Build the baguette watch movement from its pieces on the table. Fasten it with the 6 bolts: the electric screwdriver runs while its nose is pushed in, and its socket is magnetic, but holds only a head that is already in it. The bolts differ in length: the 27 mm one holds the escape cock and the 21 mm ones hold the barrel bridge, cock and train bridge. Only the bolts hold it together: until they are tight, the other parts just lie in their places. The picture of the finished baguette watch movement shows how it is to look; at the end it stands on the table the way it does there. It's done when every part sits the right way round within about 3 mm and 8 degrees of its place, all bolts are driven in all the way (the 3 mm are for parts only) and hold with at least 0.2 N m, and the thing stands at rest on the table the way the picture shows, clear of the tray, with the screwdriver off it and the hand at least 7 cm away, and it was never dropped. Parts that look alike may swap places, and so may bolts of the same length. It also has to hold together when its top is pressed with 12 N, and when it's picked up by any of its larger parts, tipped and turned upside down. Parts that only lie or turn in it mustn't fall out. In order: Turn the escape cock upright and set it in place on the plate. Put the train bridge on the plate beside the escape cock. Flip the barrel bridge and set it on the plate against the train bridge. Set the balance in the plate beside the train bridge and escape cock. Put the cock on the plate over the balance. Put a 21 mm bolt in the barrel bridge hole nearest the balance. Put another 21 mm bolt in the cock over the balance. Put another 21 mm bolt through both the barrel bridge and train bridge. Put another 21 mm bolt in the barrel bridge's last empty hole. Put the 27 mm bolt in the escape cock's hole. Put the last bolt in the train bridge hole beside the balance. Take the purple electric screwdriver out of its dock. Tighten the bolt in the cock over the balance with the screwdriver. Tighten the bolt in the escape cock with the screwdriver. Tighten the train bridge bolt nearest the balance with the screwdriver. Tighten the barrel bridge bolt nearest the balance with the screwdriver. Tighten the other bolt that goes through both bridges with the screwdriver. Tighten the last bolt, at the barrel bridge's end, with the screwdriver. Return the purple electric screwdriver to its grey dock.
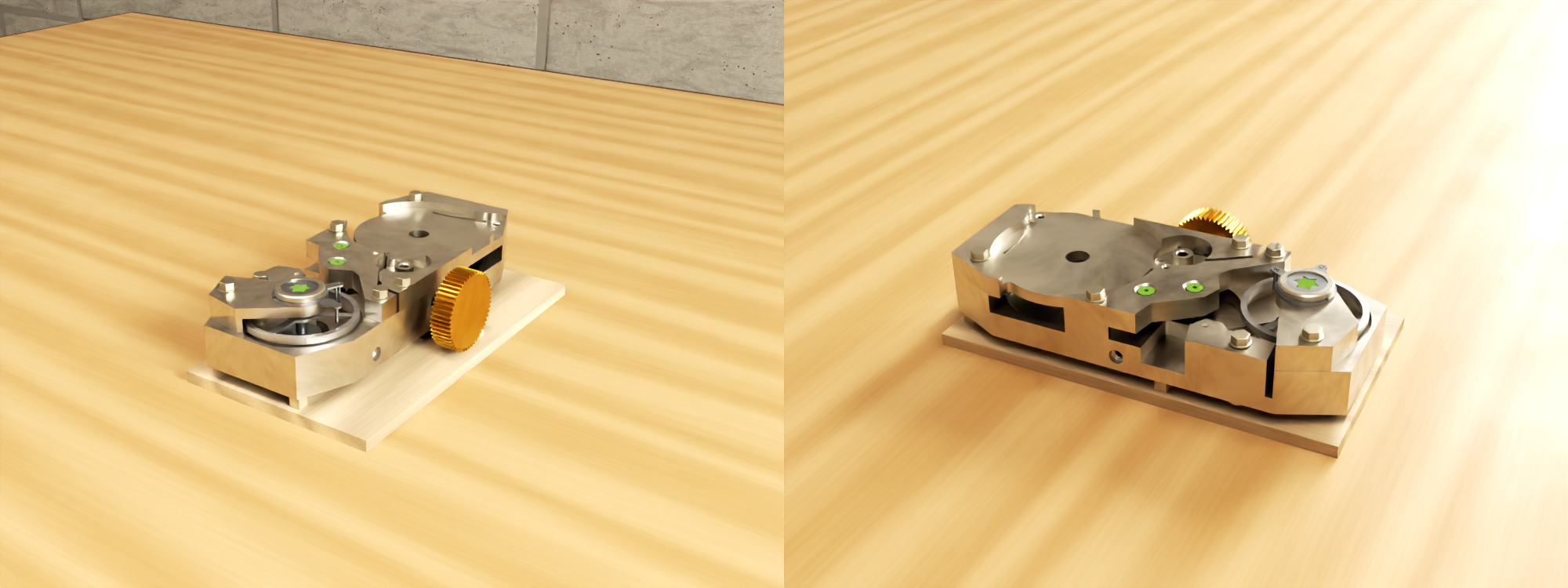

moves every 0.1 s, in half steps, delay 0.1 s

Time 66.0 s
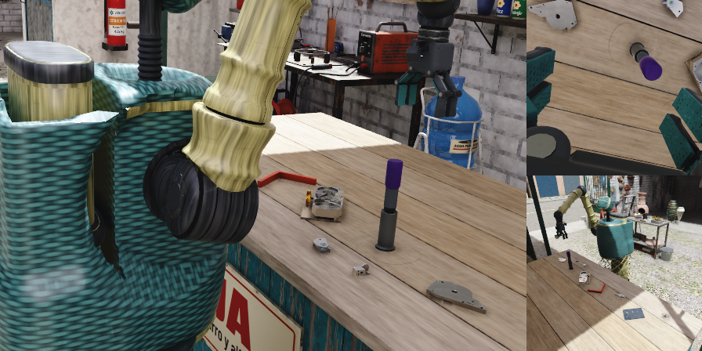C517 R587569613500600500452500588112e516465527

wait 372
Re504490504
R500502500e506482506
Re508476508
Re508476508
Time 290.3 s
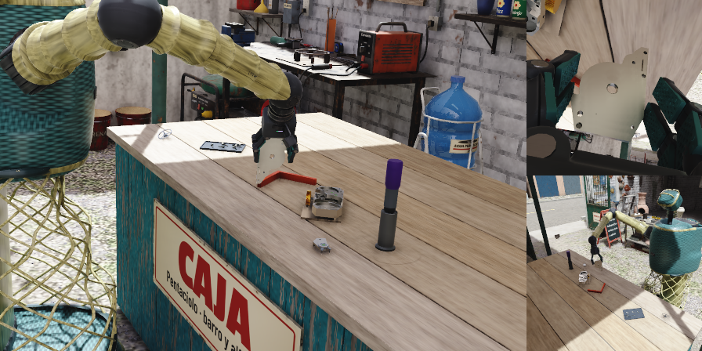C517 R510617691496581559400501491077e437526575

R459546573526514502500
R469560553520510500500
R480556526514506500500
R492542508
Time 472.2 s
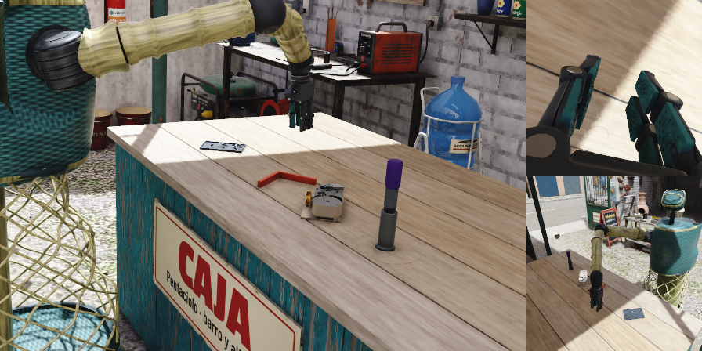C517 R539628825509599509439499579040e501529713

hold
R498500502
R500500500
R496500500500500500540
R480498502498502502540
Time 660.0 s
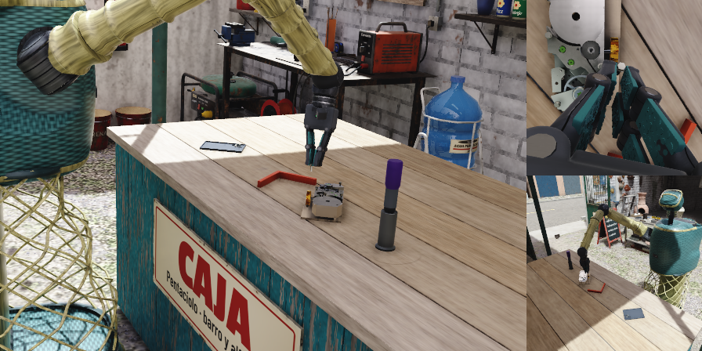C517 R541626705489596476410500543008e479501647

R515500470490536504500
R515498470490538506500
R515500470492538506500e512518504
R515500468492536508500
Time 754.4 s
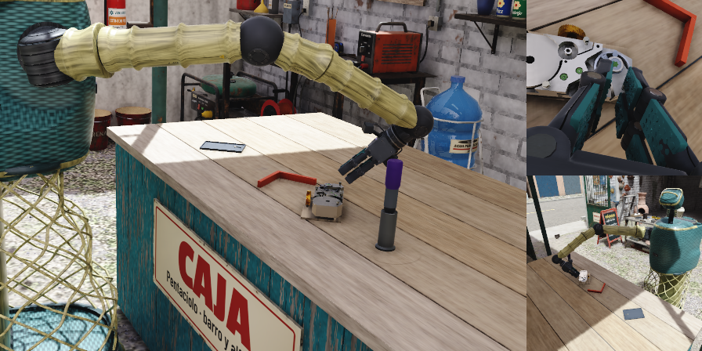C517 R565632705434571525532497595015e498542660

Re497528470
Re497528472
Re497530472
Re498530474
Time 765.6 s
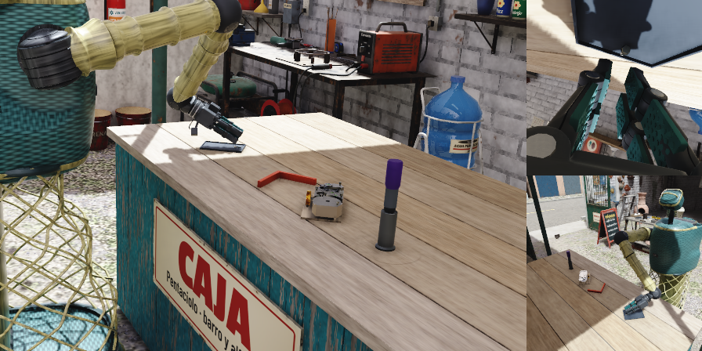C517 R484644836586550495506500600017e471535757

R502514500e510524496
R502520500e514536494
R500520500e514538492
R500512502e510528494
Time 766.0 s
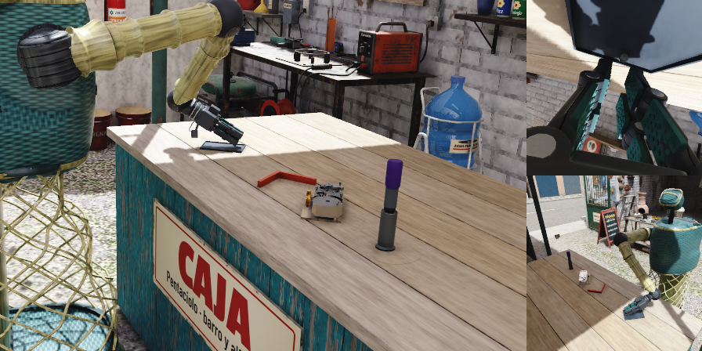C517 R484646836586550495506500600017e473539756

hold
hold
hold
hold
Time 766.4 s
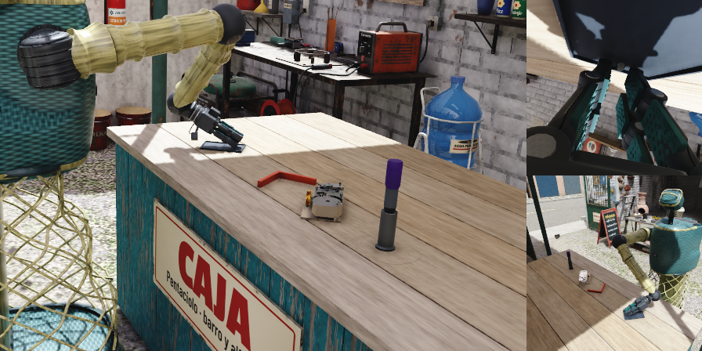C517 R484648836586550495506500600017e475542755

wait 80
R500500500500500500483
hold
hold
hold
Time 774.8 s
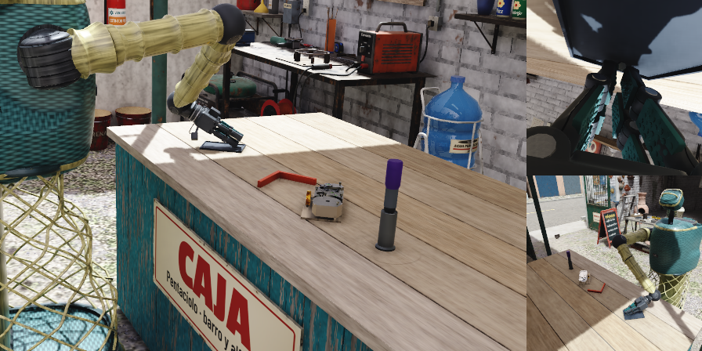C517 R484648836586550495506500600008e475542755

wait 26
R500492498
R500480498
R500462498500498500500
R502446494500496502500e510462476
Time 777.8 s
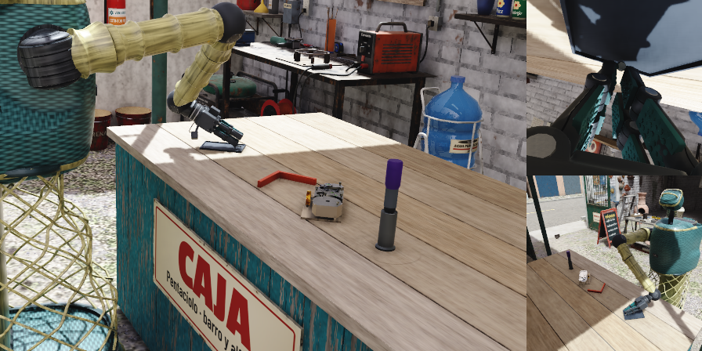C517 R484646836586550495506500600008e475541755

R510436480498490506500
R517434462500480512500
R523444450500472518500e542432389
R525458444498470520500
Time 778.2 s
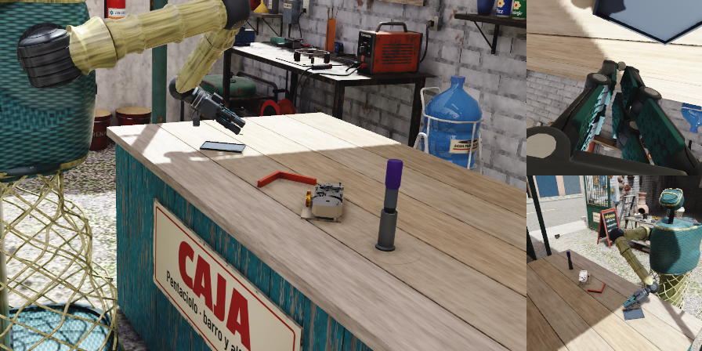C517 R486633832584554502498500600008e479529745

R527476441496468520500
R525484444496468520500
R525490444496468520500e532476375
R525494442494468520500
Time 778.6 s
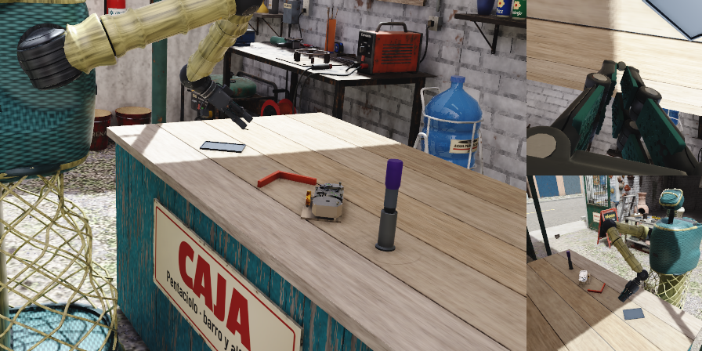C517 R491627820573565519475500597008e487518719

R527498439492468518500
R525500442492468518500
R525502444492468518500
R525500442490468518500
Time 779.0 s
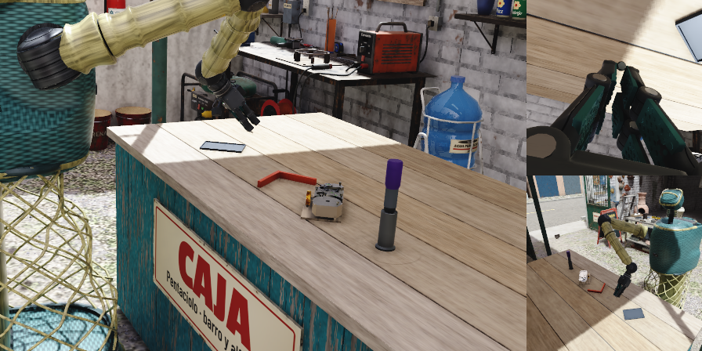C517 R497626807558575531453500588008e490514695

R525502440488468518500e492478410
R525500442486468516500
R525500442486468516500
R525498444486468514500
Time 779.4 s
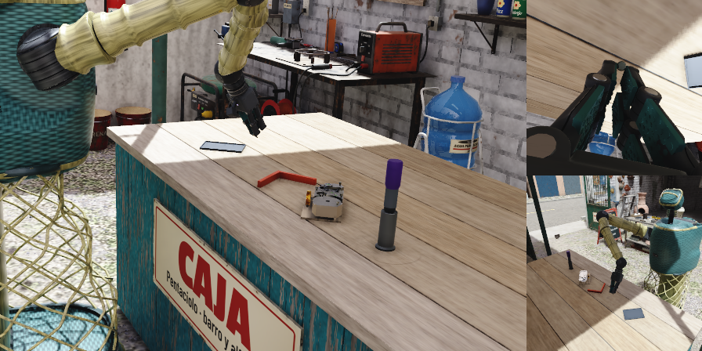C517 R502626795540584536433499574008e489509676

R527498443486470512500e485476452
R527498441484470512500
R527500441482468512500e497506448
R525500440482468512500
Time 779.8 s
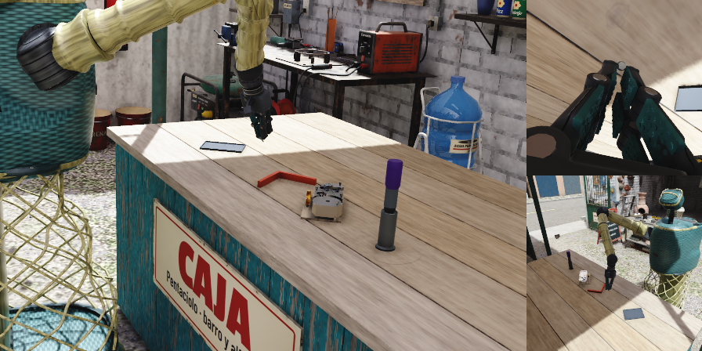C517 R508626782523591535418499557008e486503665

R525502440482468510500
R525502440482468508500e505534450
R525500442480468506500
R525500442480468506500
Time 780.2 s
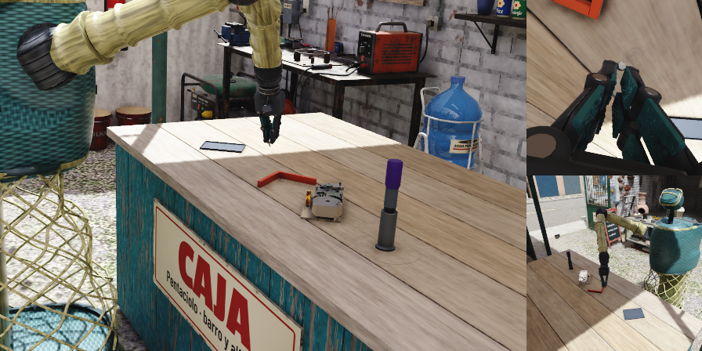C517 R513626769509596527407498537008e486509653

R527502441480468504500e504522476
R527502441480468504500
R525500442478468502500
R525498442478468500500e498504492
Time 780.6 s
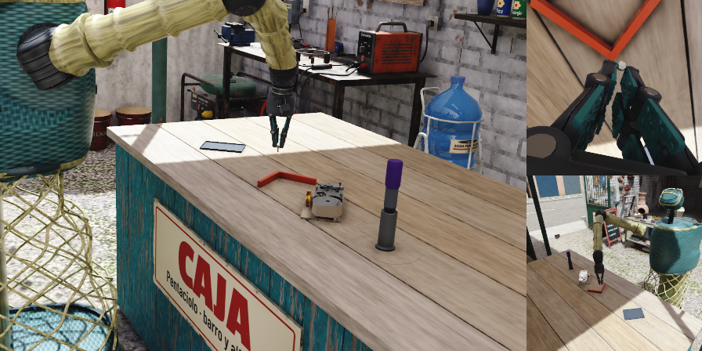C517 R519626756500599515401498514008e487513646

R525498442478468500500
R527500437478468498500
R527500439480468496500
R525500442480468496500e496494496
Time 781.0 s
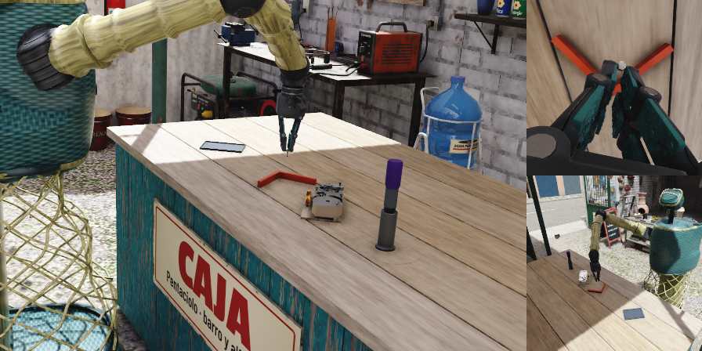C517 R524626743498600499400498490008e486514644

R527498441478468494500
R529502439478468494500e496492496
R529502439480468492500
R527504439480468490500
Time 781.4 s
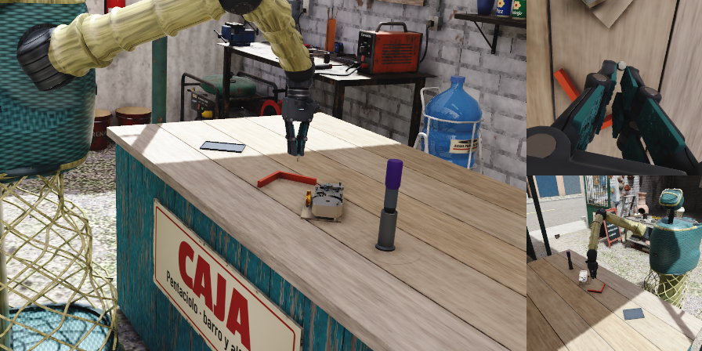C517 R530626731502599485405497467008e485512642

R527506441480468490500e494492490
R527510441482468490500
R527522443484470488500
R525534446484472488500e498506490
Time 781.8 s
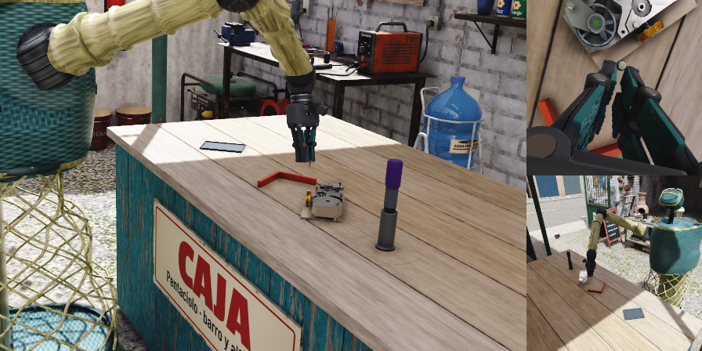C517 R536628718513596474416497446008e483511640

R517540462488480490500
R508540482494490494500
R502528496498496498500
R500512500
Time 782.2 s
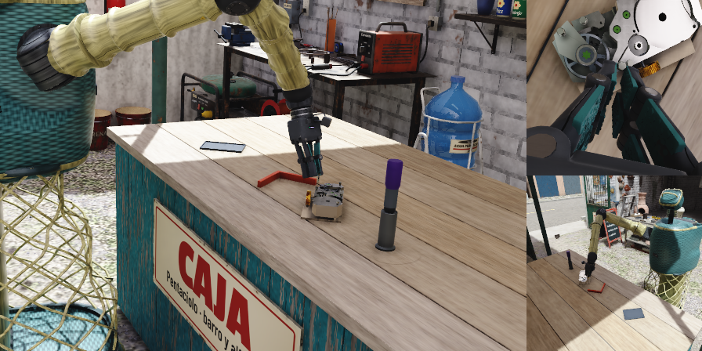C517 R540636709523592469424497435008e484513639

hold
hold
hold
hold
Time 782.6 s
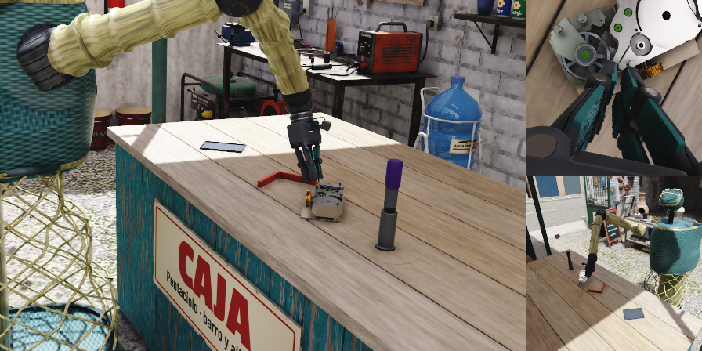C517 R540637709523592469425497434008e484513639

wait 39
R498500502
R498504502500500498500
R498506502
R498508500498500498500
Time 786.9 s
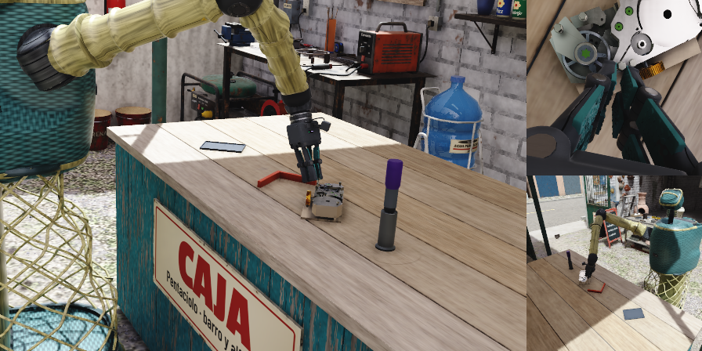C517 R540638709524592469424497435008e484513639

R500508500
R498506500
hold
R500500500
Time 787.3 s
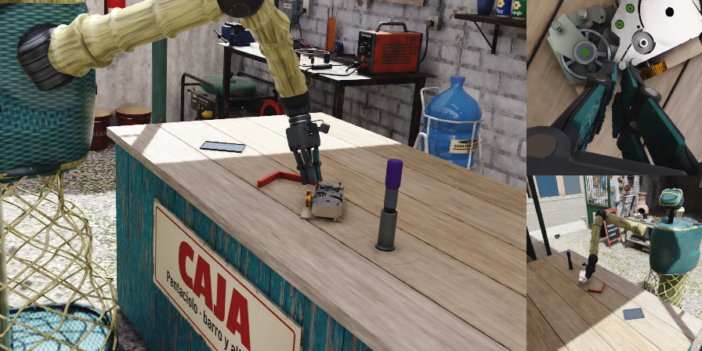C517 R540639709524592468424497435008e485514641

R502500500
R502502502
R500502504
R496502502
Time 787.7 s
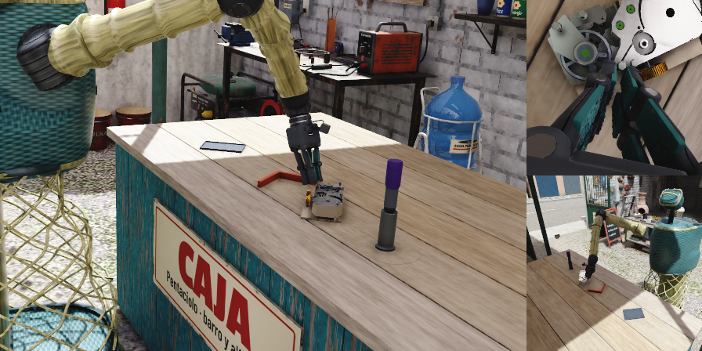C517 R540639709524592468424497435008e485514641

R496502498
R500502496e500508488
R504500498
R502500502
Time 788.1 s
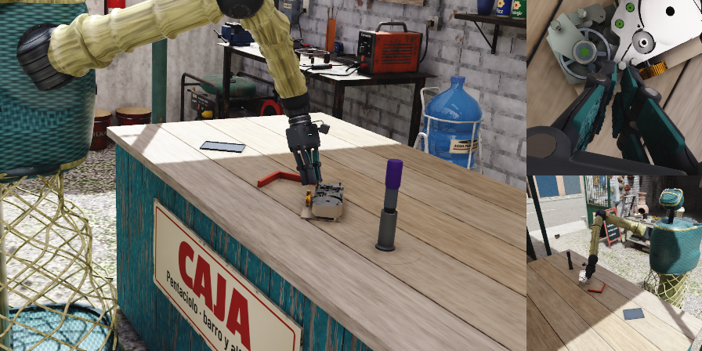C517 R540640709524592469424497435008e485514640

R500500504
R498500500
R496500496
R500500498
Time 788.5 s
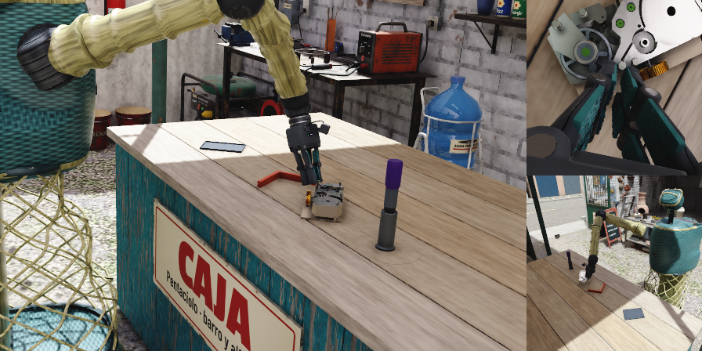C517 R540640709524592468424497435008e485515640

R504500500
R502500502
R498502502
R498502500
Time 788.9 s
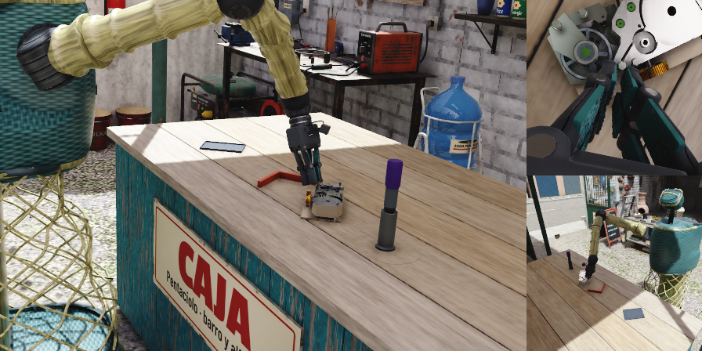C517 R540640709524592469424497435008e485515640

R500500498
hold
R500500500
R500502502
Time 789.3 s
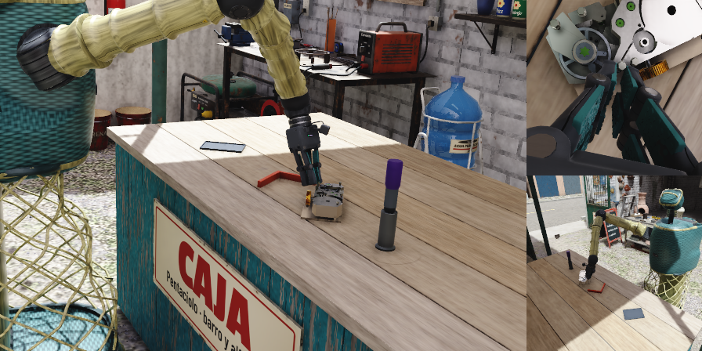C517 R540640709524592469424497435008e485515640

R500504502
R500502500
hold
hold
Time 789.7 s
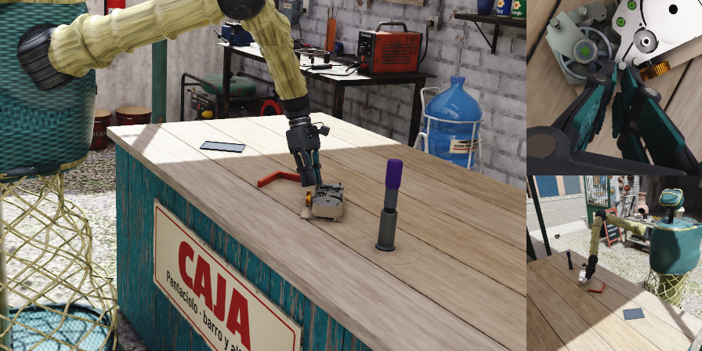C517 R540641709524592468424497435008e485515641

R500500500
hold
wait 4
R500500500500500500515
R500500500500500500507
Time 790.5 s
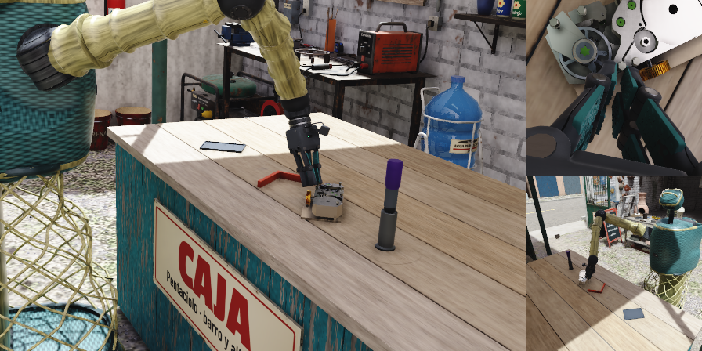C517 R540641709524592469424497435008e485515641

hold
hold
hold
hold
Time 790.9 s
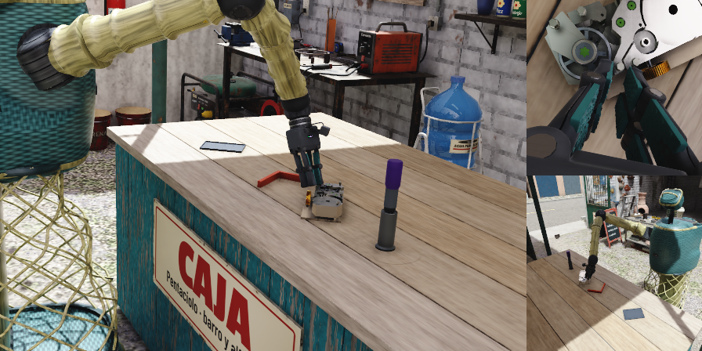C517 R540641709524592469424497435015e485515641

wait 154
R498488502
R498470502
R498444500e484476482
R500422500
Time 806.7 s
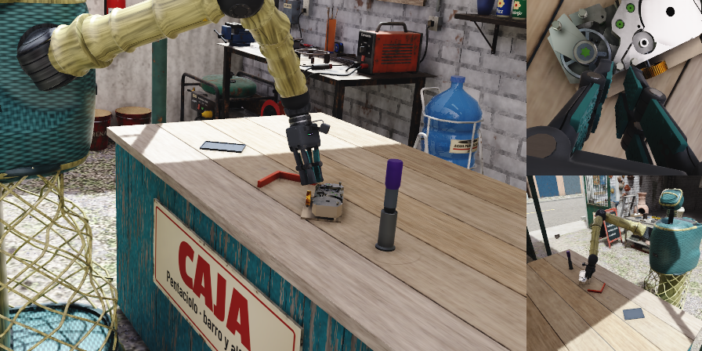C517 R540638709524592469424497435015e484513640

R500404498e470458475
R500396498500504500500
R504396492500514502500e470460479
R508402486502524502540
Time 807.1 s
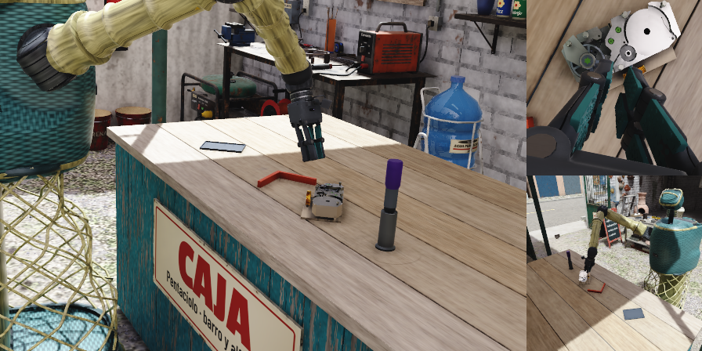C517 R540619709524592469424498435015e478505635

R510420482502530502540
R510438480502536502538e486482494
R512454478502538502500
R512466476502540502500
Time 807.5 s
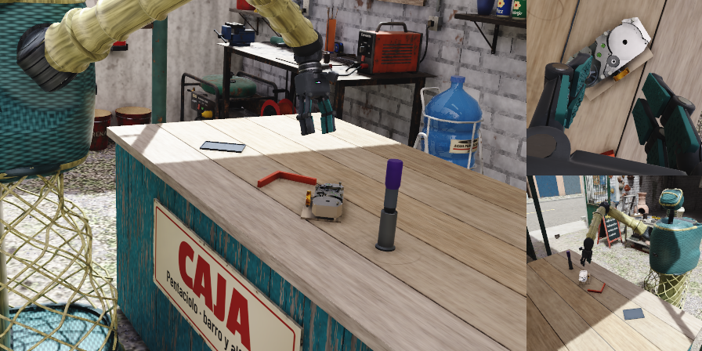C517 R541601705516593467412498452055e473498632

R512474476502538502500
R512478478502538502500e500500496
R512482478502538500500
R512486478502538500500
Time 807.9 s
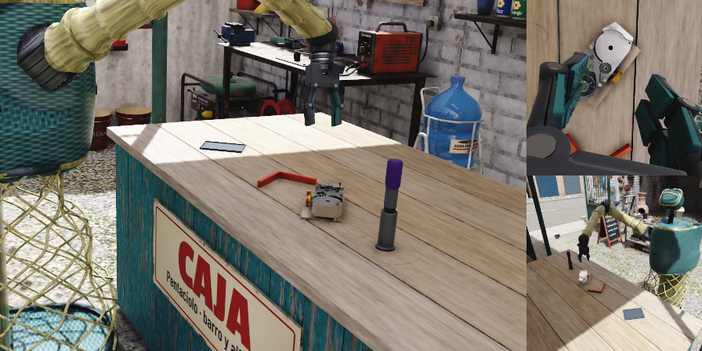C517 R544595700505594466402498479062e472498631

R512490478504538500500
R510492478504538500500e500508490
R510494476502538500500
R512496476502538500500
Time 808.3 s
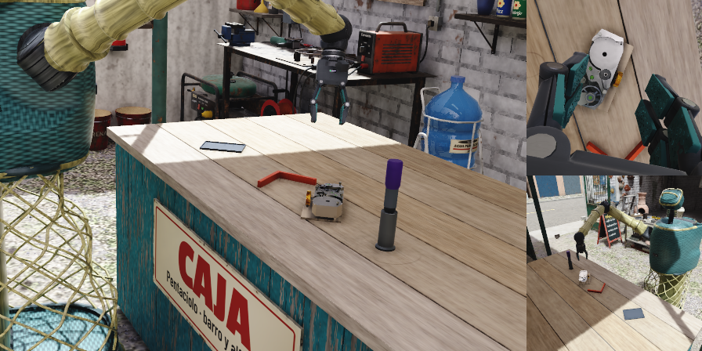C517 R547593695495595468400498508062e472498630

R512496478504538498500
R510496478504538498500e498510488
R510498478502538498500
R512500478502538498500
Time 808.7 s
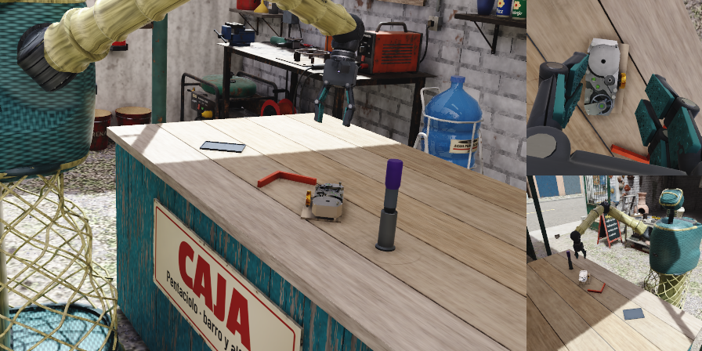C517 R549592690488596473407498536062e472499628

R512498480502538498500
R510496478502538498500e500508484
R510496478502538498500
R512500476502538498500
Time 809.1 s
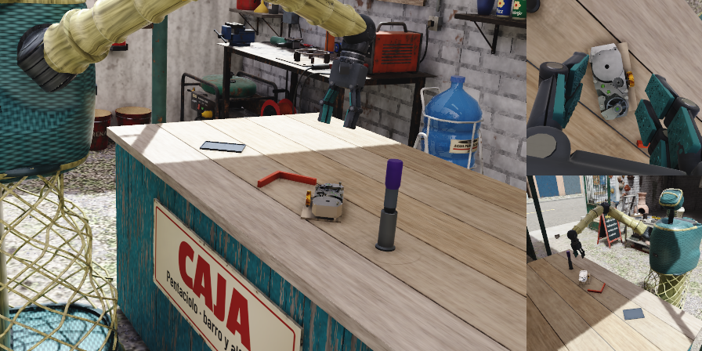C517 R552592685482596479421498561062e471501625

R512500478502538496500
R512498478502538496500
R510496478502538496500e494508482
R512498478502538496500
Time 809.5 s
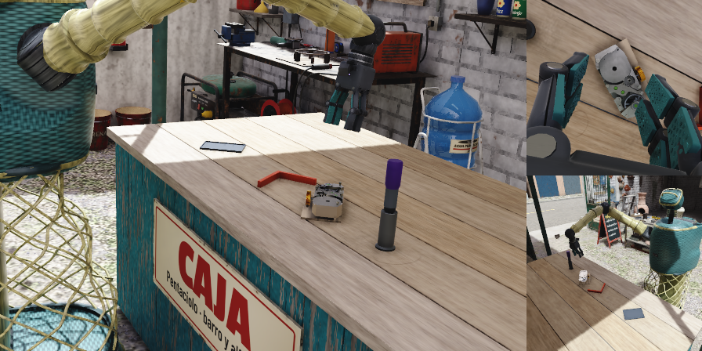C517 R554592680479597487441499581062e470501623

R512500478502538496500
R512498478502536496500
R510498478500536498500
R510498478500538496500
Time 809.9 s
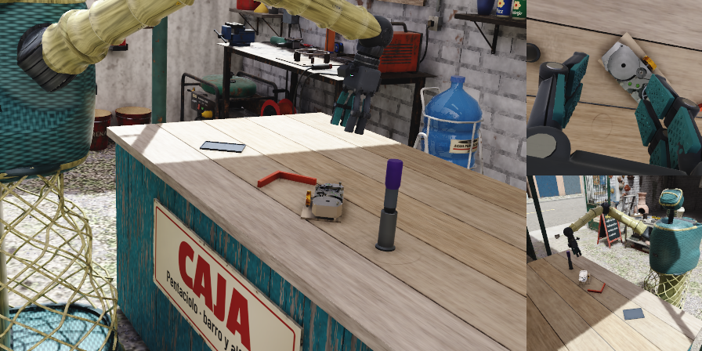C517 R557592675479598494466499594062e469502619

R512498478500538496500e492504482
R512498478500538496500
R512500478500538496500
R512498478500538496500
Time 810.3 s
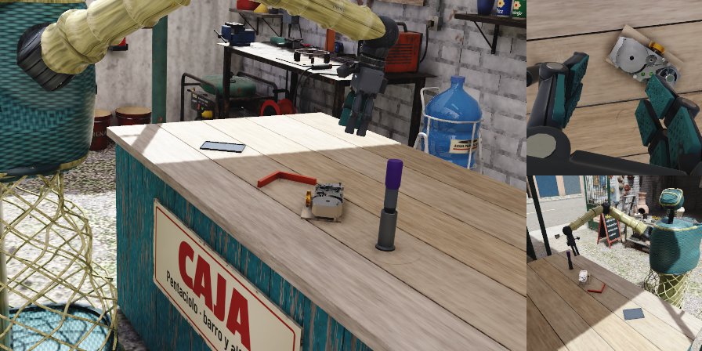C517 R559592669481598500494499600062e467503616

R512498478500538496500
R512498478500538496500e492500488
R512498476498538496500
R512498476498538496500
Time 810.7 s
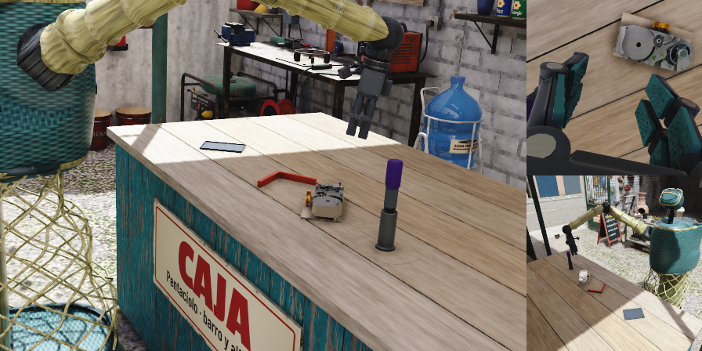C517 R562592664484599505523499597062e465502614

R512496478498538496500
R510498478498538498500e492498492
R512496478498538498500
R512498478498538496500
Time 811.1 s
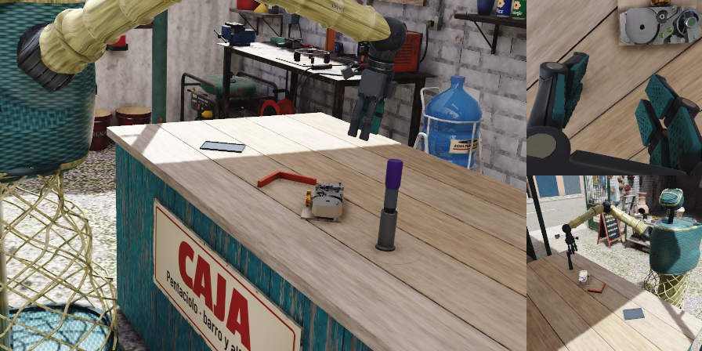C517 R565591659488599508550499587062e464501612

R512498478498538496500
R510498478496538498500e494496496
R512496478496538498500
R514498476496538498500
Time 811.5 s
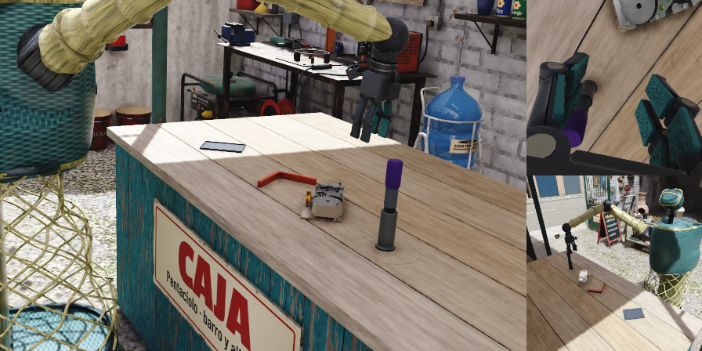C517 R568591654492599509572499569062e462500612

R512498476496538498500
R510498480496536498500
R510498480496538498500
R512498478496538498500e498492504
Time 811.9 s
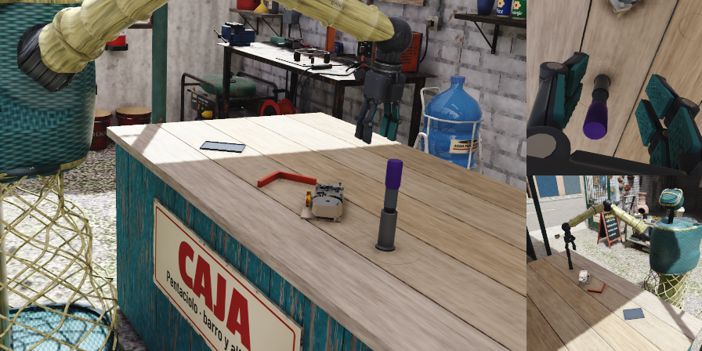C517 R570591649496600508589500546062e462498613

R512498476496538498500
R512498476496538498500
R512498478496538498500
R512496478496538500500
